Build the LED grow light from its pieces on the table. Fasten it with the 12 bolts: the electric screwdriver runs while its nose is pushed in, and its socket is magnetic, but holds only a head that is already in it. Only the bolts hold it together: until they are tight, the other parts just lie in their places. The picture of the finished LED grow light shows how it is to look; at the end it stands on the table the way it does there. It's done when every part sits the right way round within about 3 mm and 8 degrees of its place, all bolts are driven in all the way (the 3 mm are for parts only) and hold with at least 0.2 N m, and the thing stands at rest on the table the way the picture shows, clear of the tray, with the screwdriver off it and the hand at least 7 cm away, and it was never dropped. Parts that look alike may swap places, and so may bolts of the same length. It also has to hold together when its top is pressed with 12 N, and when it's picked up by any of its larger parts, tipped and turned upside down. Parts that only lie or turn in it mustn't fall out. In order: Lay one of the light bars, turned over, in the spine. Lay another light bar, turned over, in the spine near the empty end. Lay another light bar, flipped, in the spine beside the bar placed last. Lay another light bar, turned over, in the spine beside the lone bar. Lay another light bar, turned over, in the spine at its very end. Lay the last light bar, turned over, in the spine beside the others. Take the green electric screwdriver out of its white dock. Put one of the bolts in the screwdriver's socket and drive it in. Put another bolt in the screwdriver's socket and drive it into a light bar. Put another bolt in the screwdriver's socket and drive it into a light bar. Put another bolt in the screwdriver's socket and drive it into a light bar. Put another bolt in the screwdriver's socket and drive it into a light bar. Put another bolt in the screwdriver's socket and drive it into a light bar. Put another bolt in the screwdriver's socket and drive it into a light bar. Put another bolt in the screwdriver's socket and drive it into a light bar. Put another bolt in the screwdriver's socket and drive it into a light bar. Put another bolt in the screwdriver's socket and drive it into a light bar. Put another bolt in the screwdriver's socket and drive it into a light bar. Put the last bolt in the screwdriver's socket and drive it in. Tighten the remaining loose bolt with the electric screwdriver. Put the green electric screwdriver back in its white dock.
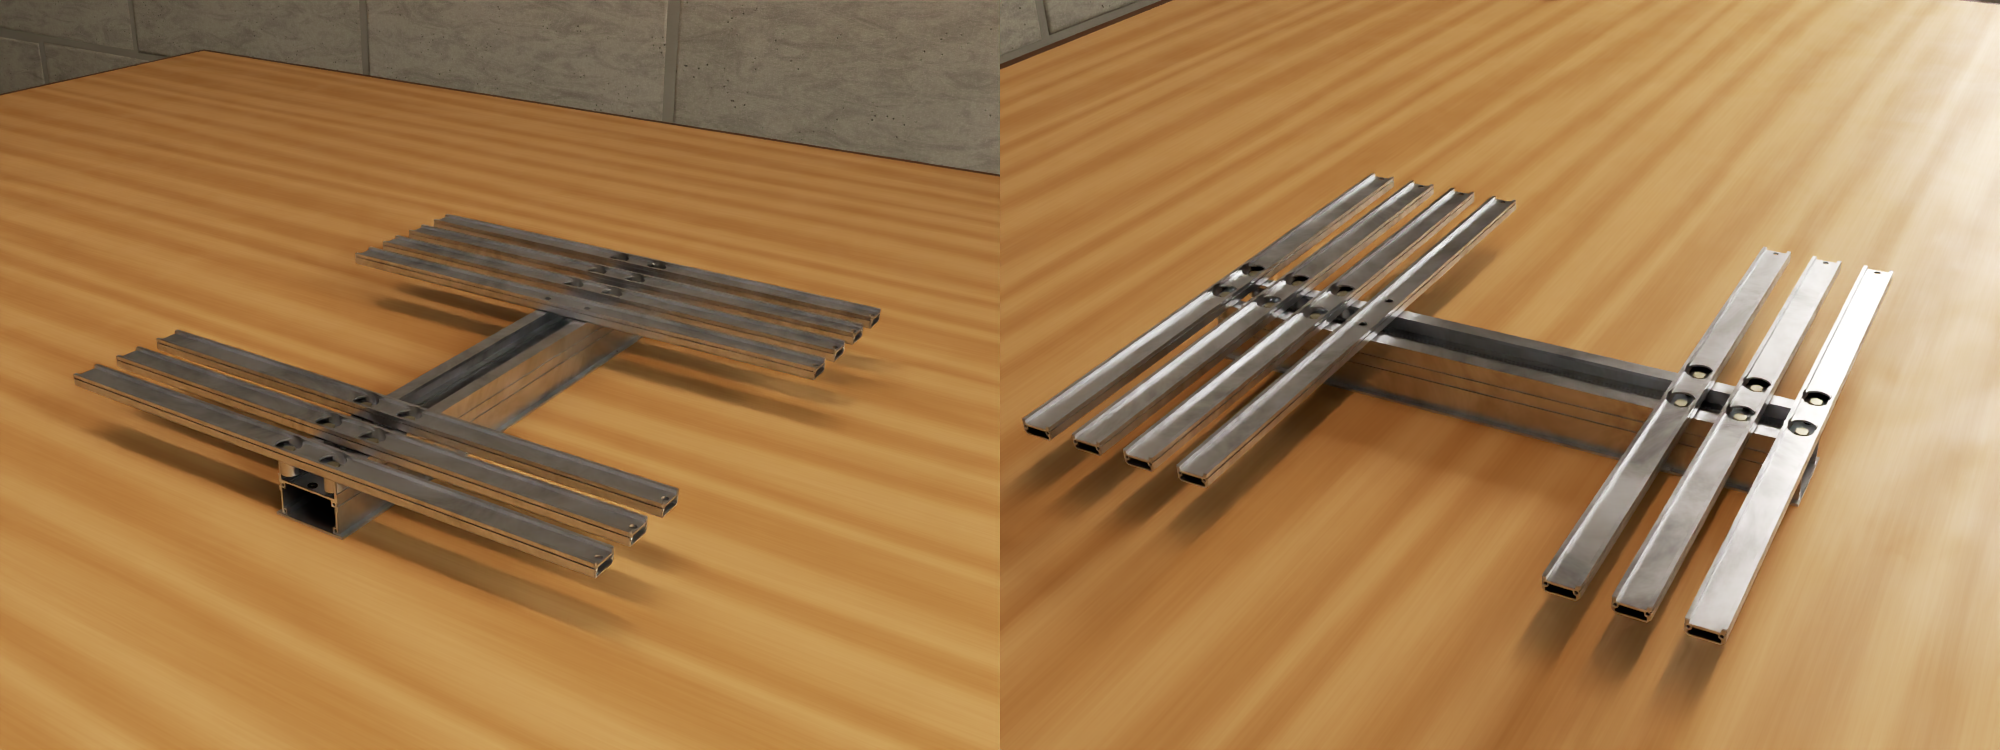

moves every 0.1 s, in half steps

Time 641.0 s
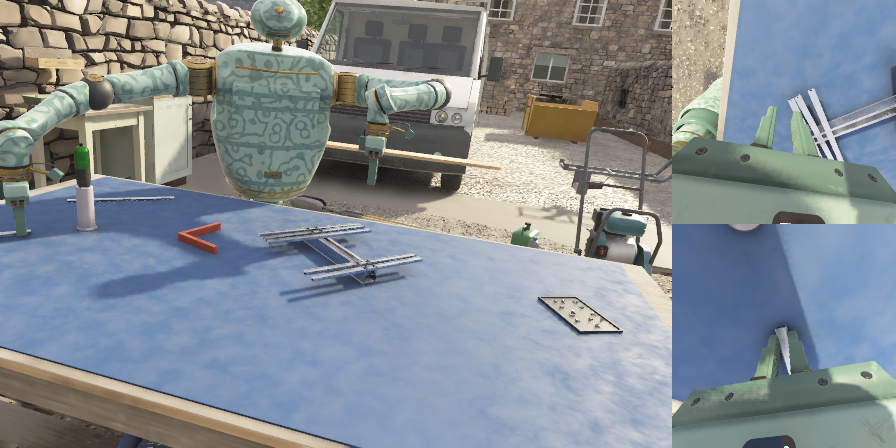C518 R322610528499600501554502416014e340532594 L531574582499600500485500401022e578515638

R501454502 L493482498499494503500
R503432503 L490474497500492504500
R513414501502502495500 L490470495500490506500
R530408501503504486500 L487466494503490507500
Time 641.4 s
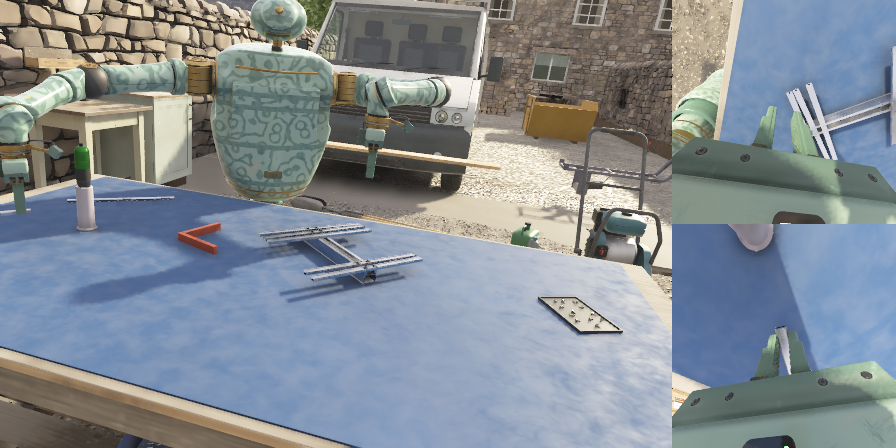C518 R323598528500600501554501416014e336525597 L529570581496600500490500400022e577513638

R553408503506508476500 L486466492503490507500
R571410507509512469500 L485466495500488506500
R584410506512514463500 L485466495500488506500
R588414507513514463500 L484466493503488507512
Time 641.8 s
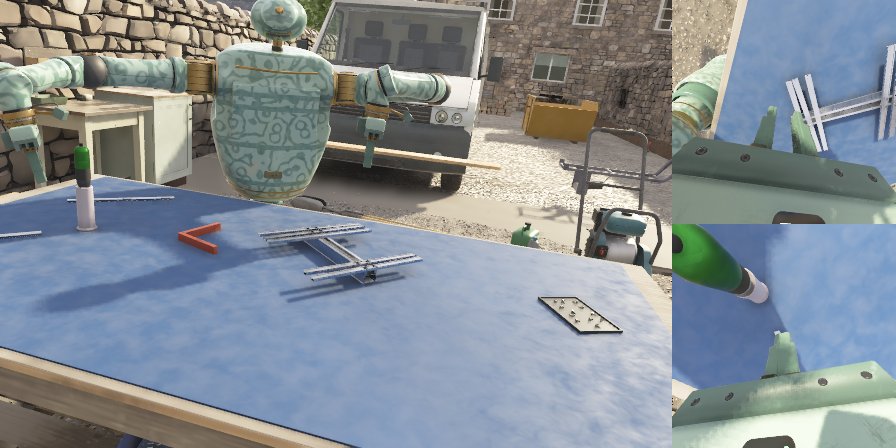C518 R339576529524597506545494411000e334519598 L526561580490599501500501400022e576511637

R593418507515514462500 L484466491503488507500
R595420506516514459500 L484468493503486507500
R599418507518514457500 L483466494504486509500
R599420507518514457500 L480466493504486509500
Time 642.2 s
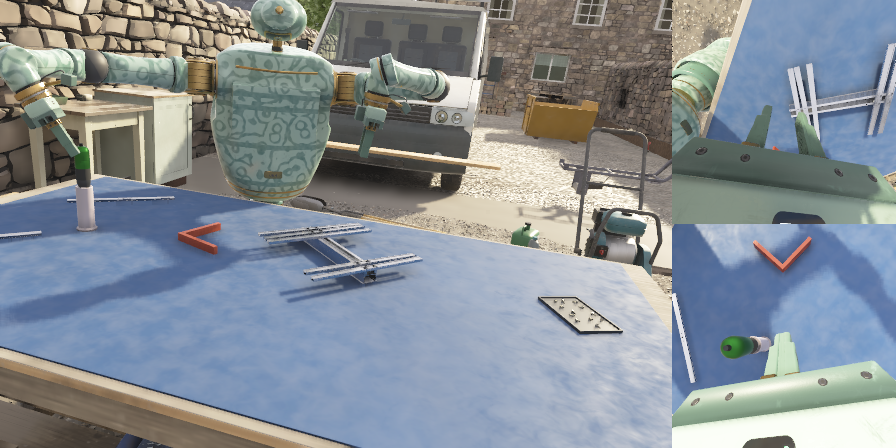C518 R356561530549587512535494407000e336515597 L523555578485599502508503400034e575509635

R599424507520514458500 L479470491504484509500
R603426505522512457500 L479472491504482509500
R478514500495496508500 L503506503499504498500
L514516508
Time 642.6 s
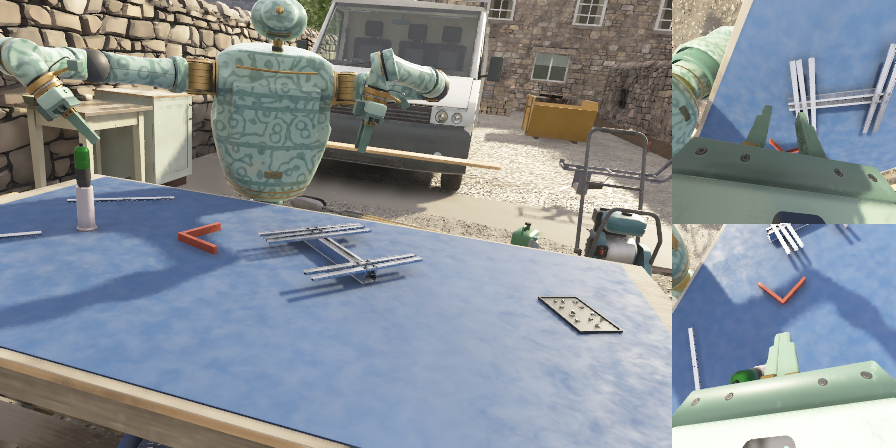C518 R368553530562577515529495405000e337515596 L520552577481598503515505401034e574508633

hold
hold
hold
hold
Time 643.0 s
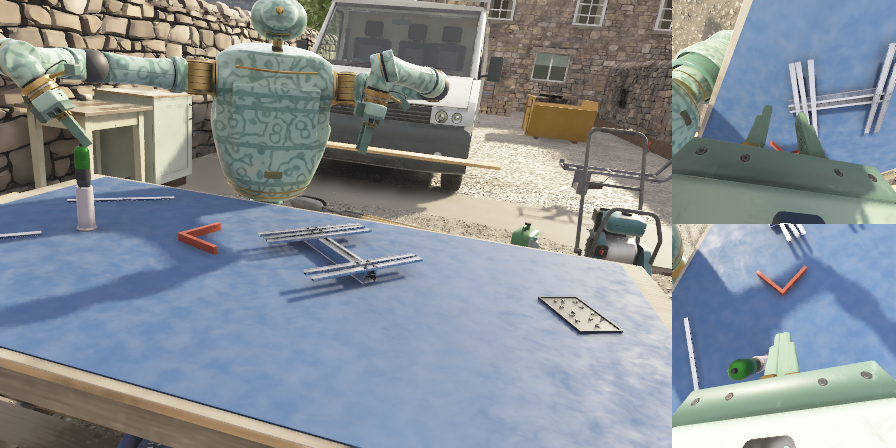C518 R364555530558580514531494405000e337515596 L521553577482598502512505401034e574509634

hold
hold
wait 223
R494504500499500503500
R487510499496500506500
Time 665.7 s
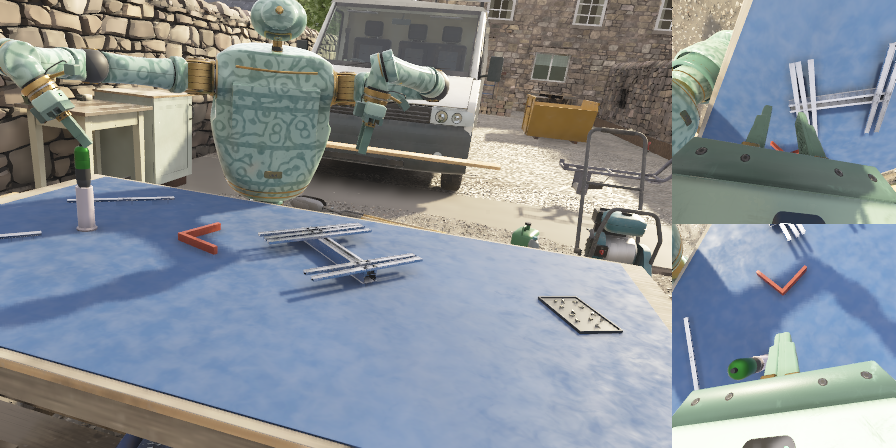C518 R363556530558580514531494405000e336515596 L521553577482598502512505401034e574509634

R466528494491498516500
R442550488486496529534
R421566484482492541500
R407572482478490547500
